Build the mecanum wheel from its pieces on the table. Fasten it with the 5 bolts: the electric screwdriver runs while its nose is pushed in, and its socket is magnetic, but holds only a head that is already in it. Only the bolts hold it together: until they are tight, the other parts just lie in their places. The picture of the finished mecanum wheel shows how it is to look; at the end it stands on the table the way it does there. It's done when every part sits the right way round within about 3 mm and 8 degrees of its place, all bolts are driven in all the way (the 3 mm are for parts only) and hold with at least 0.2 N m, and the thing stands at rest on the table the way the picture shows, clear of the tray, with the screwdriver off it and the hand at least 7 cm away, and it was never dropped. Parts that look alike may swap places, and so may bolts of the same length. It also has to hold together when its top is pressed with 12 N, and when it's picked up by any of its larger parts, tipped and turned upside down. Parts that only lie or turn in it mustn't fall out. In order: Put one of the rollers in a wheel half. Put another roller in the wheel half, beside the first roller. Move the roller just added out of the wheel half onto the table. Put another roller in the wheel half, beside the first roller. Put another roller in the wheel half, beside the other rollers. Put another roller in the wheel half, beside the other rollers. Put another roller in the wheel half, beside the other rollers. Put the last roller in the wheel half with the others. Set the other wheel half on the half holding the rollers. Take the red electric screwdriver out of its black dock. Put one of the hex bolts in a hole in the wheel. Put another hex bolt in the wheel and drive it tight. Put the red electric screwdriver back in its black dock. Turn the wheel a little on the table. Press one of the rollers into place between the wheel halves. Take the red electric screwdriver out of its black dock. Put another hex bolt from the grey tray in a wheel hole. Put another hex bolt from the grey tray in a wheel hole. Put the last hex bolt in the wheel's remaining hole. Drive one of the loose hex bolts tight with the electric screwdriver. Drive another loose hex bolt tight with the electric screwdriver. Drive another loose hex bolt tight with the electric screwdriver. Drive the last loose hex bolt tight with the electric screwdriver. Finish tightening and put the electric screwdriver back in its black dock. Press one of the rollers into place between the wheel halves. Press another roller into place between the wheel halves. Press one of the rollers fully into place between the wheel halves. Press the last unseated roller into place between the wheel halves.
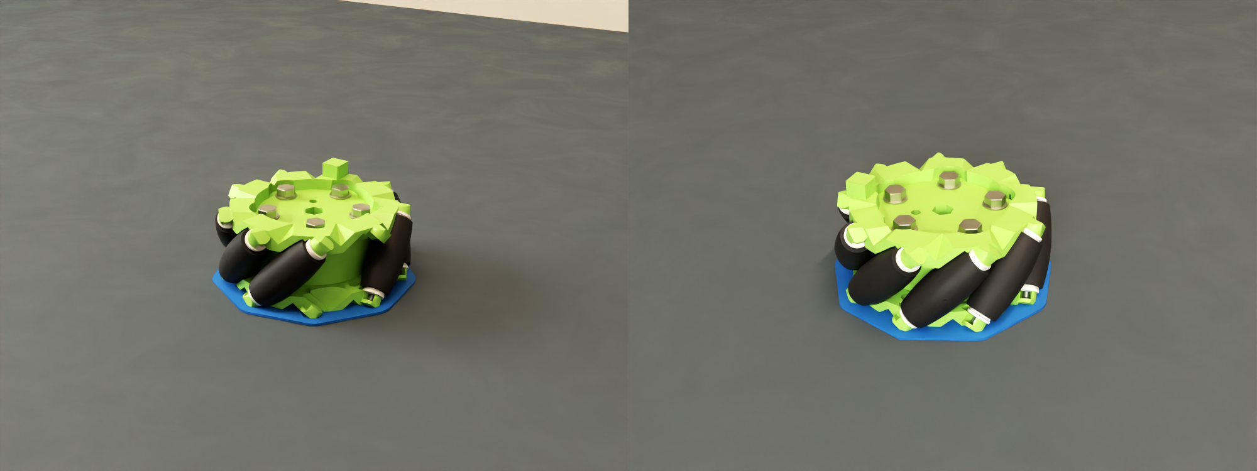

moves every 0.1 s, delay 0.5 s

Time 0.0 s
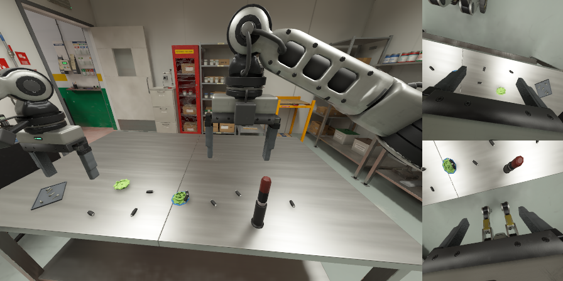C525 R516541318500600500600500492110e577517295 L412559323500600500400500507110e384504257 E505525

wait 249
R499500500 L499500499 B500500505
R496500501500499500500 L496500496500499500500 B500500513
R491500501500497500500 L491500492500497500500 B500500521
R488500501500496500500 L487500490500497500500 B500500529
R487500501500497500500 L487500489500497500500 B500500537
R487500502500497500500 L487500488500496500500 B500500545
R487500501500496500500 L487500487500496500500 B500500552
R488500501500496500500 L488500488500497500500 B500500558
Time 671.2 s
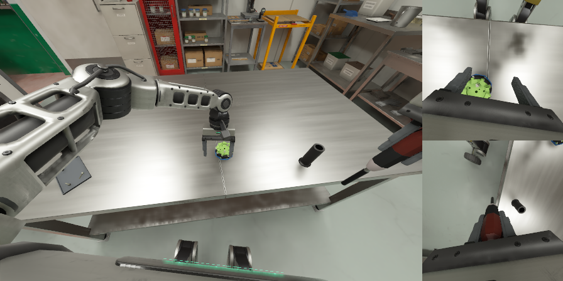C550 R597562294500600500449500586030e632526233 L507617330498596473401501511088e450536313 E505550

L500505501
L500502500500501500500
hold
L500500500500500500500
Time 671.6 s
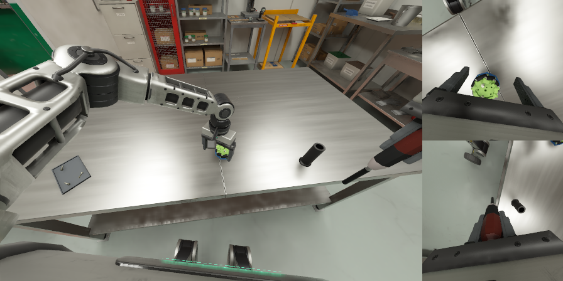C550 R597561294500600500449500586030e632526234 L507617332498600496416500555099e447530313 E505550

hold
hold
hold
hold
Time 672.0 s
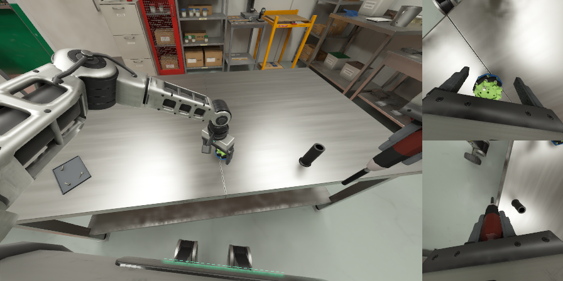C550 R597561294500600500449500586030e632526233 L507620332500600500422500563099e446532313 E505550

hold
hold
hold
hold
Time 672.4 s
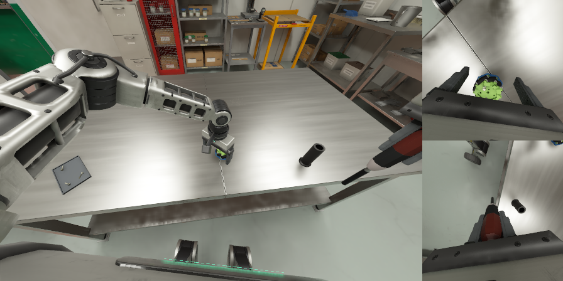C550 R597561294500600500449500586030e632526233 L507620332500600500422500563099e446532313 E505550

hold
hold
hold
hold
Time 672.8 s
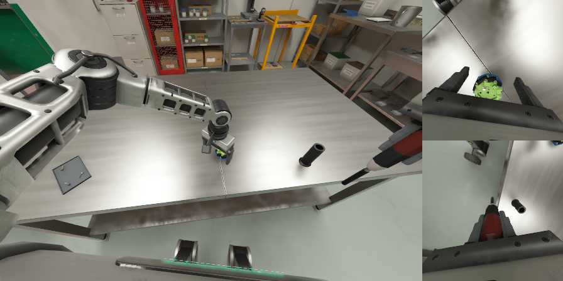C550 R597561294500600500449500586030e632526233 L507620332500600500422500563099e446532313 E505550

hold
hold
hold
hold
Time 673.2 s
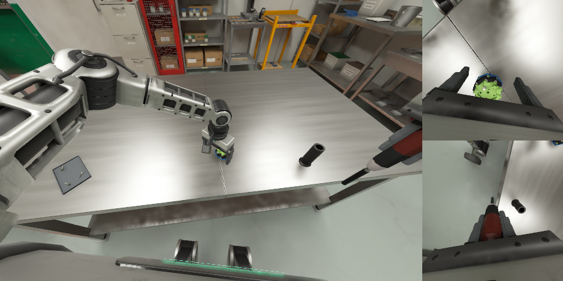C550 R597561294500600500449500586030e632526233 L507620332500600500422500563099e446532313 E505550

hold
hold
hold
hold
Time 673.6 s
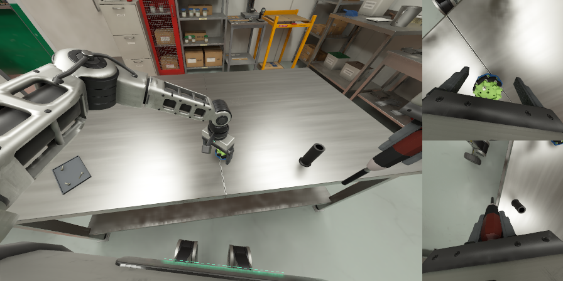C550 R597561294500600500449500586030e632526233 L507620332500600500422500563099e446532313 E505550

hold
hold
hold
hold
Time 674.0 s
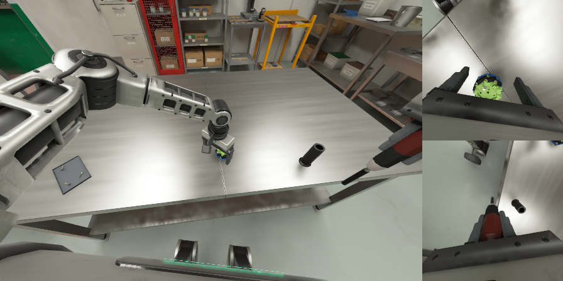C550 R597561294500600500449500586030e632526233 L507620332500600500422500563099e446532313 E505550

hold
hold
hold
hold
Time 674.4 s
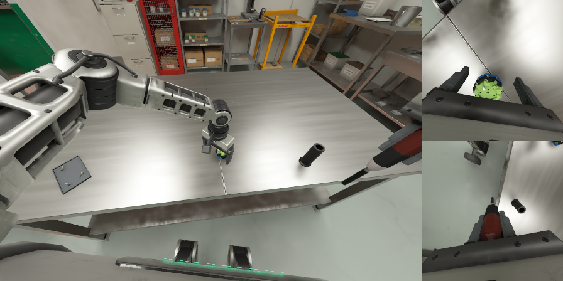C550 R597561294500600500449500586030e632526233 L507620332500600500422500563099e446532313 E505550

hold
hold
hold
hold
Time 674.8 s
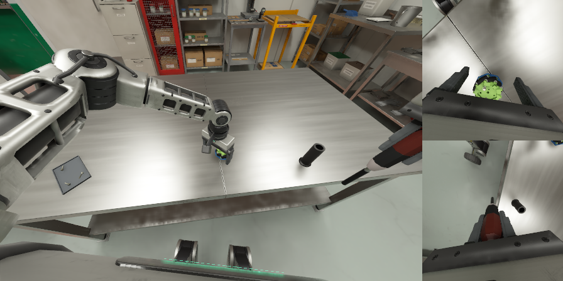C550 R597561294500600500449500586030e632526233 L507620332500600500422500563099e446532313 E505550

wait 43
L500497500
L500494500500499500496
L500491500498495501500
L499490500496490502490
L499491502493482504500
L500494502489475506487
L501498502486470505500
L501501502485468504488
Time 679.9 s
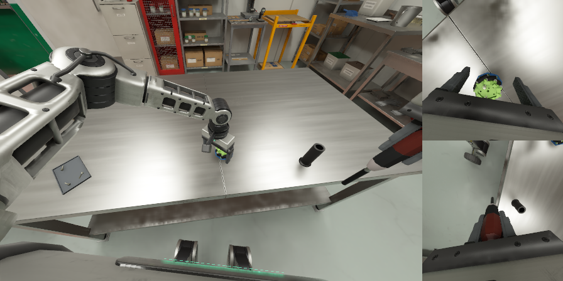C550 R597561294500600500449500586030e632526233 L507618332500600500421500562095e445531313 E505550

L501502503484466503500
L503501503483466501488
L503500503484466498500e500515498
Re500500500 L504500504484466496487
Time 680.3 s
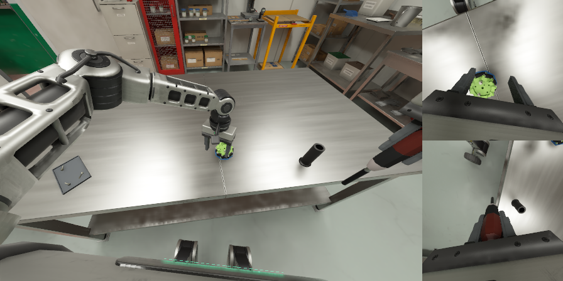C550 R597561294500600500449500586030e632526233 L507615333495599486407501536073e448532313 E505550

L505501505485466494500
L506501506485466493488e480514498
L506499508487466491500
L506499509488466489487
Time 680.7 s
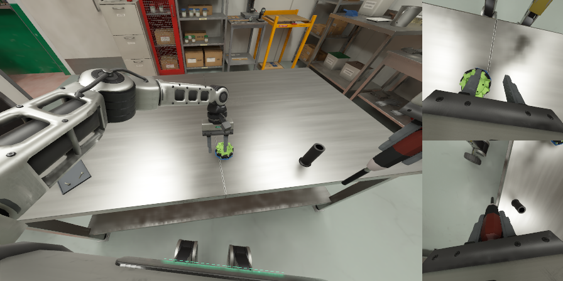C550 R597561294500600500449500586030e632526233 L508616334506592462401501486049e451539313 E505550

L507499509490466487500
L506500511491466486495
L505501511493470486500e467515487
L504503510495474488495
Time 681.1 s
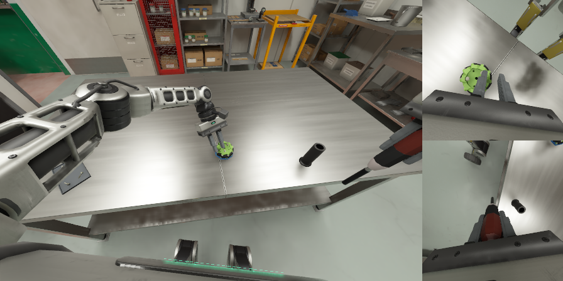C550 R597560294500600500449500586030e632525234 L510615336536580453421500439024e446545312 E505550

L503507507497482492500
L501511504499489495500
L501510502
L500509500
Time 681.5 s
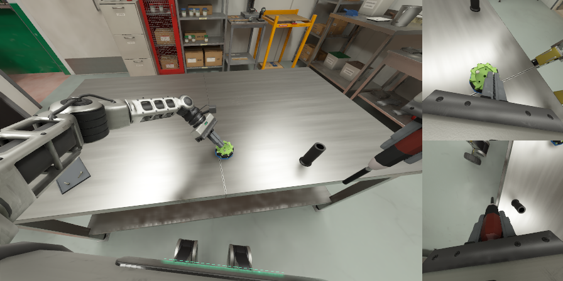C550 R597560294500600500449500586030e632525234 L513615341571564469460500408002e431551308 E505550

L500506500500500500500e502508496
L500504499
L500503499
hold
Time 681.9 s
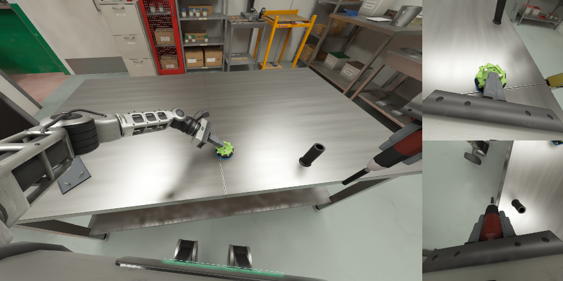C550 R597561294500600500449500586030e632526233 L514619344583555486483500401000e424559303 E505550

hold
hold
hold
hold
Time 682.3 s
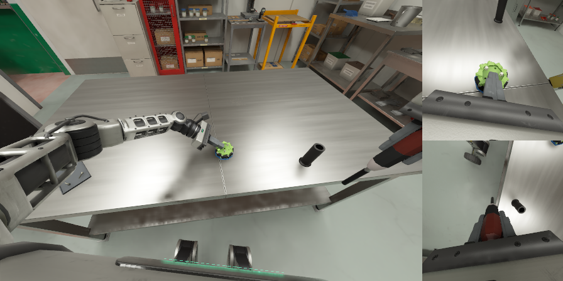C550 R597561294500600500449500586030e632526234 L514621344583554486483500401000e424561302 E505550

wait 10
R496500503500504500500
R491501507500509500500
R482502513500517500500
R474504518500525500500
R467505523500532500500
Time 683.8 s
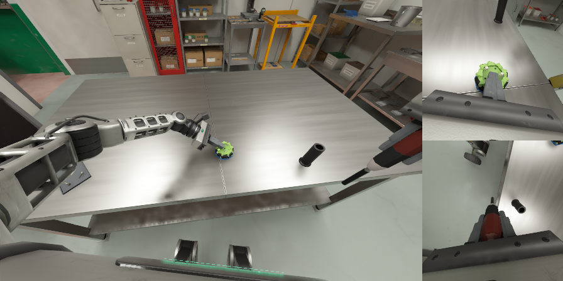C550 R597561294500600500449500586030e632526234 L514621344583554486483500401000e425561302 E505550

R463506526500537500500
R461505527500539500500
R460504527500540501500e483492543
R460505527500540501500
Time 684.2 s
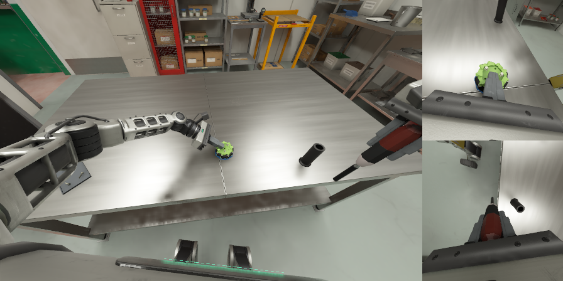C550 R592562298500600500466500594030e631525238 L514621344583554486483500401000e424561302 E505550

R460505528501540500500
R460506528501540500500
R461505527500540500500
R461504526500540500500e470494535
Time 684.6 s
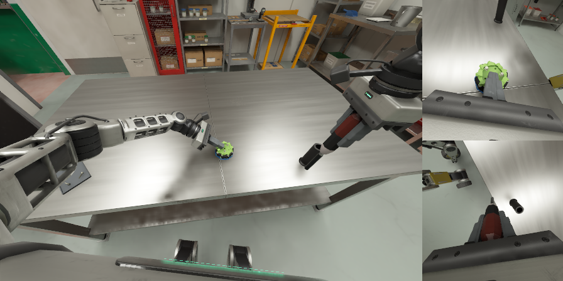C550 R574565310500600499526501596030e625521261 L514620344583554486483500401000e424561302 E505550

R461503527500540500500
R461504528501540500500
R460505529501540501500e462497527
R459504529501540501500
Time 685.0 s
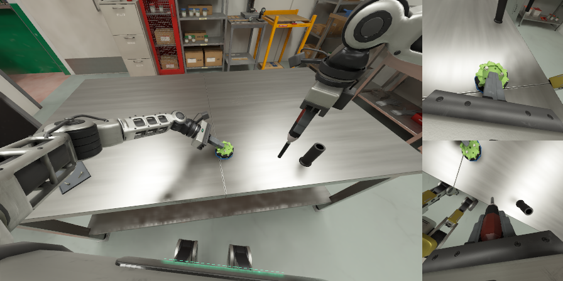C550 R559567320500600500571500571030e617519274 L514620344583554486483500401000e424561302 E505550

R459504529501540500500
R463505526500537500500
R468508523500533500500
R476512517501525500500
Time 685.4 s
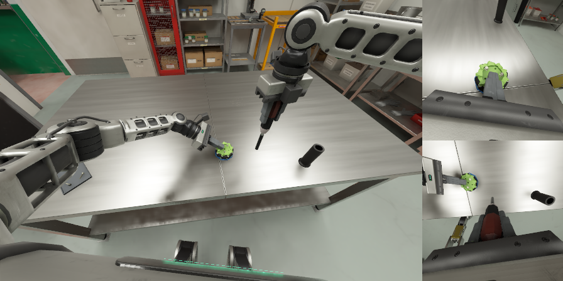C550 R542570332501600499598500519030e602519289 L514621344583554486483500401000e425562302 E505550

R485515511501516500500
R493517506501508501500e493506503
R498518502
R500514500500500500500
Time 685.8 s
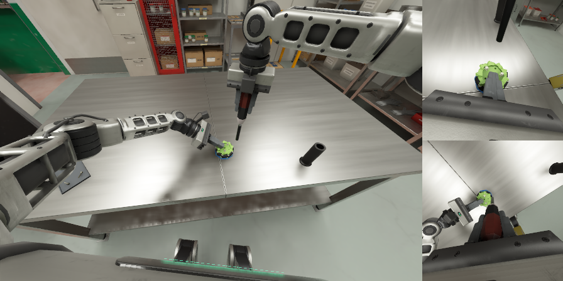C550 R523572344500600499591499459030e580518300 L514620344583554486483500401000e424561302 E505550

R501508499
R500503499
hold
hold
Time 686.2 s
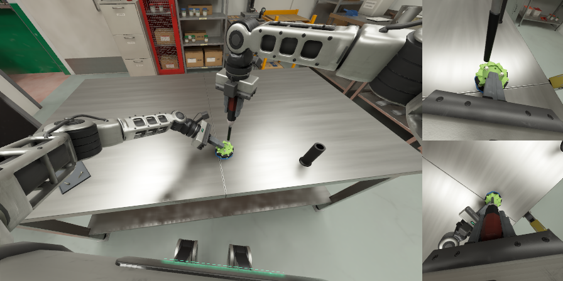C550 R519580347500600500584500445030e575521302 L514620344583554486483500401000e424561302 E505550

hold
hold
hold
hold
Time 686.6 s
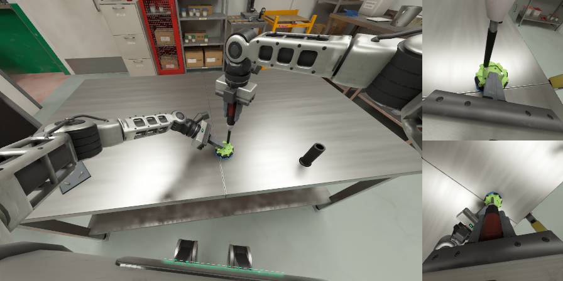C550 R519582347500600500584500446030e575523302 L514620344583554486483500401000e424561302 E505550

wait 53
R499499499
R499499498
hold
hold
hold
hold
hold
hold
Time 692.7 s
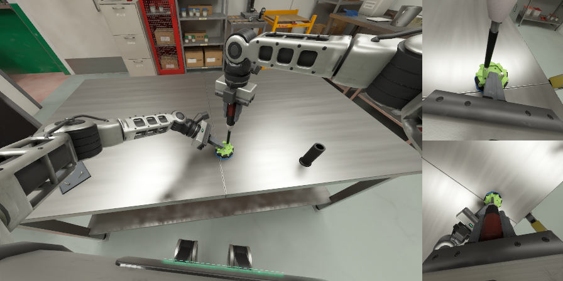C550 R519582346500600500584500446030e575523302 L514620344583554486483500401000e424561302 E505550

hold
R500500500
R500502500
R500503500
R500504500
R500504500
R500504500
R500505500
R500506500
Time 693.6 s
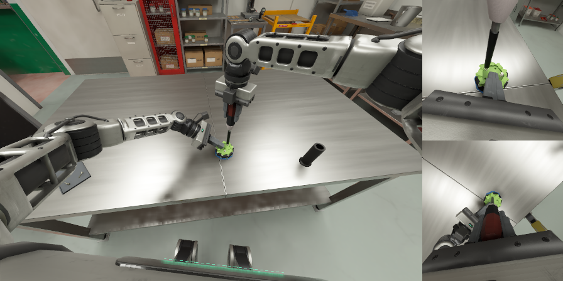C550 R519583346500600500584500446030e575523302 L514620344583554486483500401000e424561302 E505550

R500504500
R500505500
R500505500
R500505500
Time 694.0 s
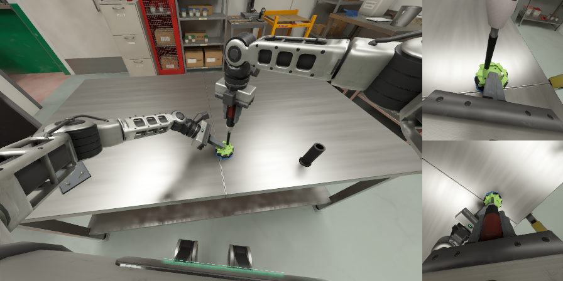C550 R519584346500600500584500446030e575524302 L514620344583554486483500401000e424561302 E505550

hold
R500505500
hold
R500505500
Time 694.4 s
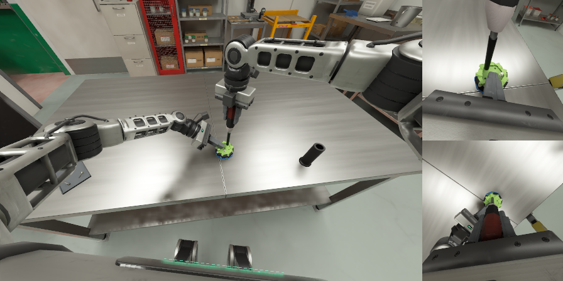C550 R519585346500600500584500446030e575524302 L514620344583554486483500401000e424561302 E505550

hold
R500505500
hold
hold
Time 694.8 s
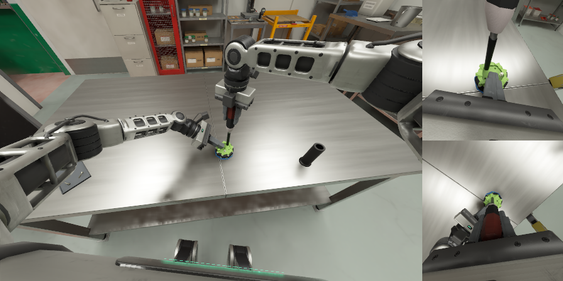C550 R518585346500600500584500446030e575524303 L514620344583554486483500401000e424561302 E505550

hold
hold
hold
hold
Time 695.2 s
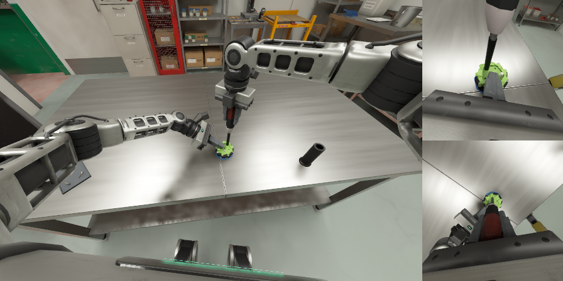C550 R518586346500600500584500446030e575525303 L514620344583554486483500401000e424561302 E505550

hold
R500502500
R500500500
R500498500
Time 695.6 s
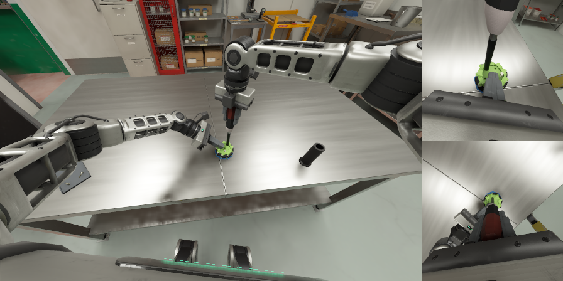C550 R518586346500600500584500446030e575525303 L514620344583554486483500401000e424561302 E505550

R500497500
R500494500
R500492500
R500492500
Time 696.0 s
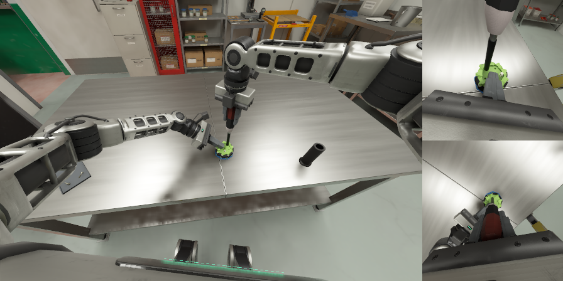C550 R518586346500600500584500446030e575525302 L514620344583554486483500401000e424561302 E505550

R500494501
hold
hold
hold
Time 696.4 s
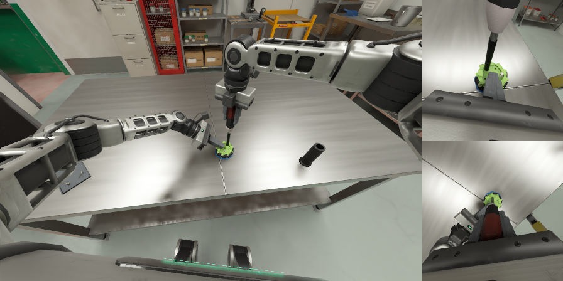C550 R518585346500600500584500446030e576524302 L514620344583554486483500401000e424561302 E505550

hold
hold
hold
hold
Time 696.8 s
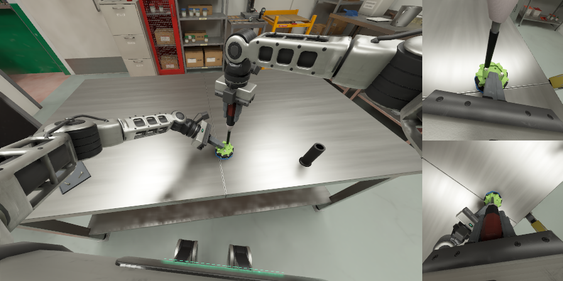C550 R518582346500600500584500446030e575523302 L514620344583554486483500401000e424561302 E505550

R500499500
R500497500
R500495499
R499494495
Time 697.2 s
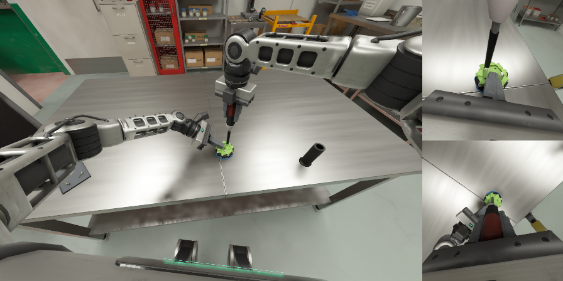C550 R518582346500600500584500446030e575523302 L514620344583554486483500401000e424561302 E505550

R497494491
R495495486e503493499
R493498483
R494502485
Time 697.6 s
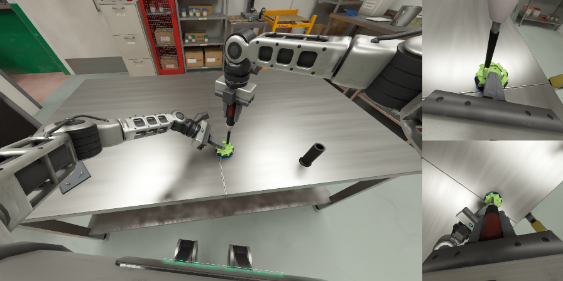C550 R518582346500600500584500446030e575523302 L514620344583554486483500401000e424561302 E505550

R496504490
R498504495
R498504498
hold
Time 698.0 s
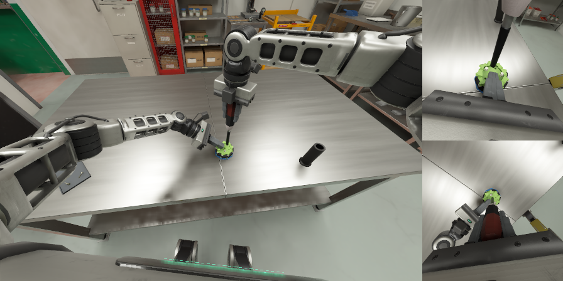C550 R517580342500600500584500446030e577521302 L514620344583554486483500401000e424561302 E505550

hold
hold
hold
hold
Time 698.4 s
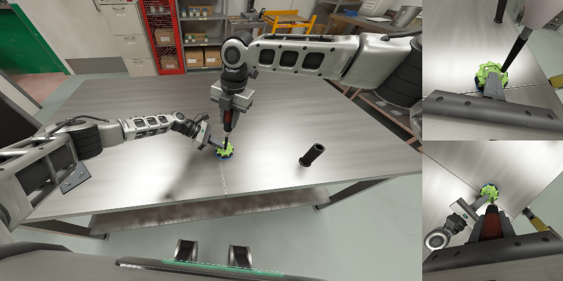C550 R515582338500600500584500446030e578522302 L514621344583554486483500401000e425561302 E505550

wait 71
R500501500
R501503500
R500504499
R500504499
R500505500
R500505500
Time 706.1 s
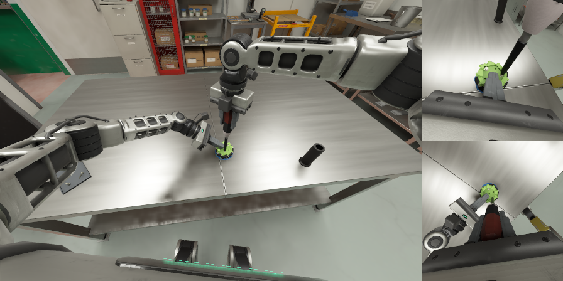C550 R515583338500600500584500446030e577522302 L514621344583554486483500401000e425561302 E505550

R500507501
R501507501
R501507501
R500507500
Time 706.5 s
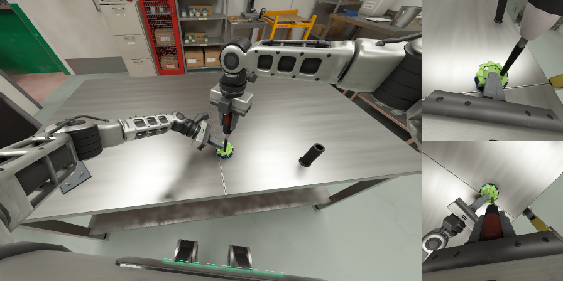C550 R515584337500600500584500446030e578523302 L514621344583554486483500401000e425561302 E505550

hold
R501505500
hold
hold
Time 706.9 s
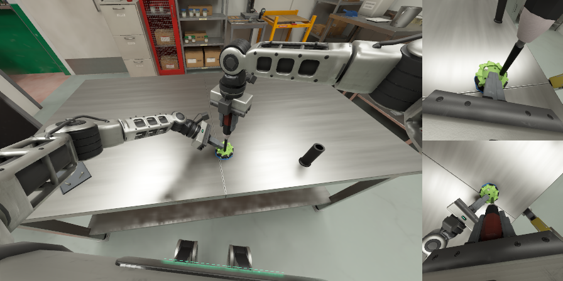C550 R515585338500600500584500446030e577524302 L514621344583554486483500401000e425561302 E505550

R500505500
hold
hold
R501505500
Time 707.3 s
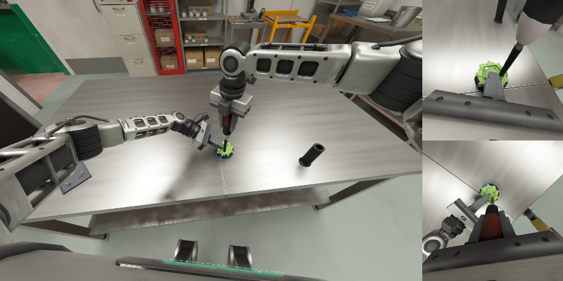C550 R515586338500600500584500446030e577524302 L514621344583554486483500401000e425561302 E505550

hold
R501506500
hold
hold
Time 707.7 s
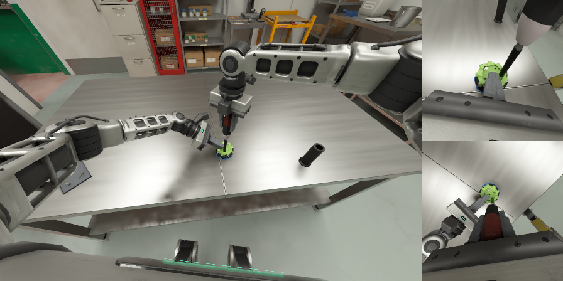C550 R515586338500600500584500446030e577524302 L514621344583554486483500401000e425561302 E505550

hold
hold
hold
R501505500
